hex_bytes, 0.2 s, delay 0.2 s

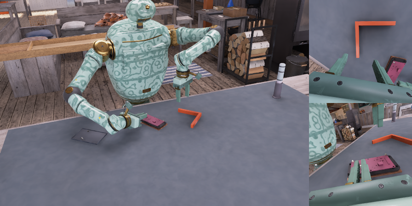R -89 693 1179, 63 24 74, 76 -1 -64, 6. L 121 639 1264, 0 100 1, -65 0 -76, 68. Base. Camera 1503, -2 47 88, 100 5 0

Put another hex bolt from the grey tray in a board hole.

82684D894800800800F7B800800800800800800614800800800
